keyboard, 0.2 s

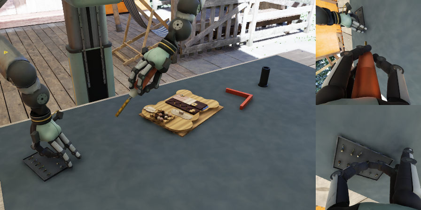R -357 622 736, 1 100 -1, 98 -1 -22, 0, tips 0 -9 128, 23 87 142, 0 6 130, -23 78 145. L -63 412 829, -57 73 -38, 61 69 39, 27, tips 0 17 144, 23 -2 146, 0 -27 146, -23 -3 146. Base. Camera 644, 0 50 87, 100 0 0

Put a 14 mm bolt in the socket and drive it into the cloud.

R> d1 r17 L> a20 f1 s1 x15
